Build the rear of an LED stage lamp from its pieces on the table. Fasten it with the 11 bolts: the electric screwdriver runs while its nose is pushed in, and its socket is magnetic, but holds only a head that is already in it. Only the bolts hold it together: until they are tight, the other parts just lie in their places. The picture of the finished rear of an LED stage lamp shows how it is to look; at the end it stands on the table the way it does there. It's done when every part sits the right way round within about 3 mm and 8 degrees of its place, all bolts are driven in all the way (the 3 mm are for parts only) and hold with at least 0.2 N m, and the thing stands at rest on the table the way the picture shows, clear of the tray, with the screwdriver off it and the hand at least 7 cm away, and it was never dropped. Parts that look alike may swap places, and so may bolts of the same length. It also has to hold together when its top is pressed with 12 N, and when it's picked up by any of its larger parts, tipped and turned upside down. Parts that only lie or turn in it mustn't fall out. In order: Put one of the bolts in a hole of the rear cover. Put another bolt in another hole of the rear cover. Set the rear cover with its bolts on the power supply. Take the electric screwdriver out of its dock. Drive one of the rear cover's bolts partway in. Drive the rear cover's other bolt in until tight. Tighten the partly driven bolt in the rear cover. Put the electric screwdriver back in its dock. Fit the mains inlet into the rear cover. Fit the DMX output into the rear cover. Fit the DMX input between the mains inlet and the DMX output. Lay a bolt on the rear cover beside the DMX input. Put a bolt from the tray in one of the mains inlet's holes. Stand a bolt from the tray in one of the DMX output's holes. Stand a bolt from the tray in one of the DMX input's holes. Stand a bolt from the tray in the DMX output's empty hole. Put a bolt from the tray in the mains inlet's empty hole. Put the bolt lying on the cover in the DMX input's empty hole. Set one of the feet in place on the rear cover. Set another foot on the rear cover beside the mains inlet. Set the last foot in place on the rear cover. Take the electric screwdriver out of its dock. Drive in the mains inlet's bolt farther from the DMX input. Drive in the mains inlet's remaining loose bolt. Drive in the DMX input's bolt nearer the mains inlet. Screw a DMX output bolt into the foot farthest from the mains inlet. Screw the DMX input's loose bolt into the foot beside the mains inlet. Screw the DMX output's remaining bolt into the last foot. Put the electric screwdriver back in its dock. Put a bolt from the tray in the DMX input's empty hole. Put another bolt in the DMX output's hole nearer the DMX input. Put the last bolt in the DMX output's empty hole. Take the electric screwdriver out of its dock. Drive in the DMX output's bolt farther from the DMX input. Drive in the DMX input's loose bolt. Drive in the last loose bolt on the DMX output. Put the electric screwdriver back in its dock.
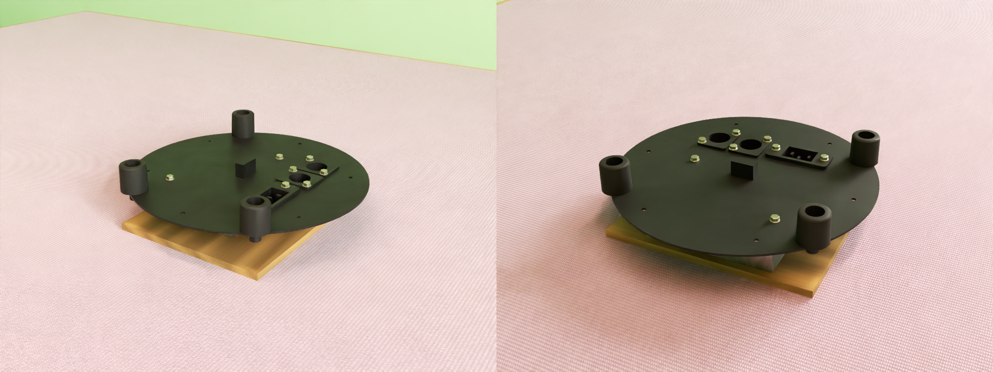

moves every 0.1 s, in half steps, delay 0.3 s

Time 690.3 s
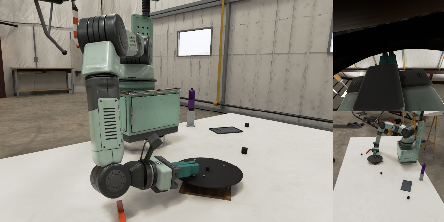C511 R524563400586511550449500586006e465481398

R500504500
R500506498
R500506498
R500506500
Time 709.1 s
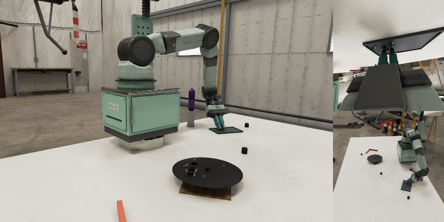C511 R575576546520576438595500530007e547463539

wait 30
R500496500
R500492500502504498500
R500490500506510496500
R500490500510516496500
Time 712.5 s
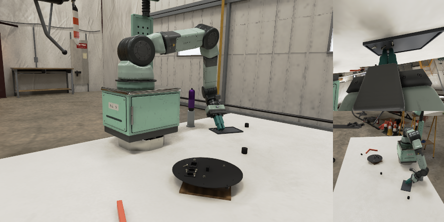C511 R575576546520576438595500530006e547463539

R500492500514522493500
R500496500516526493500
R500498500516530491500
R502498500516530491500
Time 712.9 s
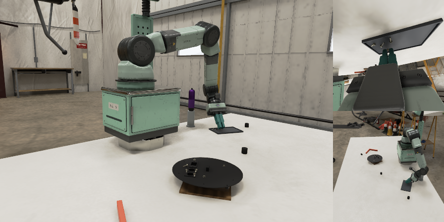C511 R575574546516580442598494519006e548460537

R502500500516532491500
R500500500516532491500
R500500500516532491500
R500500500514530493500
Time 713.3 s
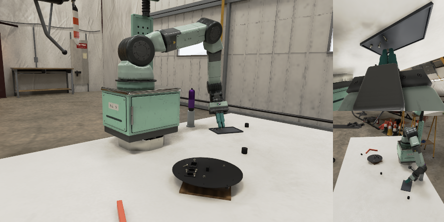C511 R575574546509585449599487496006e549457532

R502498500514530493500
R502498500514532493500
R500500500514532493500
R498502500512532493500
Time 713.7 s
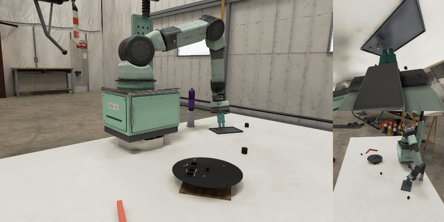C511 R575574546503590457594483471006e551455528

R500500500512534493500
R502500500512534493500
R500500500510532494500
R500500500510532496500
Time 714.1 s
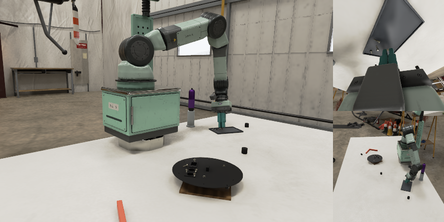C511 R575574546498594466583482447006e552452524

R500500500512534495500
R500500500510534496500
R500498500510534496500
R500498500510534496500
